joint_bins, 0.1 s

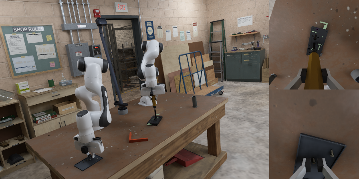R joints -8 33 -25 129 33 24 -170, 480 -670 28, 0 0 -100, 94 34 -1, 13. L joints -16 17 61 127 -21 47 5, 452 -11 208, 0 1 -100, -80 -60 -1, 28. Camera 1510 -1163 643, -73 66 -21, 69 72 -13

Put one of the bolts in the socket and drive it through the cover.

128 128 128 128 128 128 128 42 128 129 127 128 128 128 128 0
